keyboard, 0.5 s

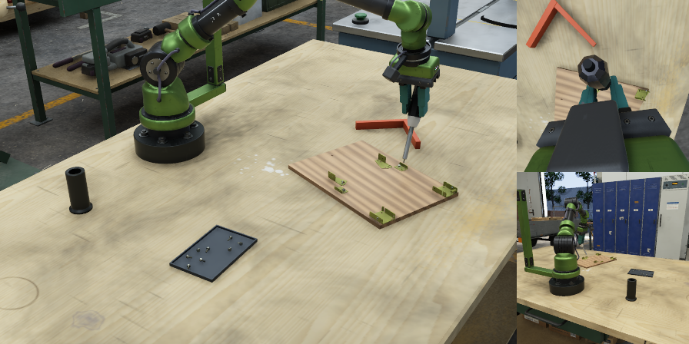R 333 607 1386, 13 98 15, 85 -3 -53, 28. Camera 1503, -1 48 88, 100 2 0

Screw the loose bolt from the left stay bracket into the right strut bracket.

> a40 r22 s3 i2 e11 l1 x28
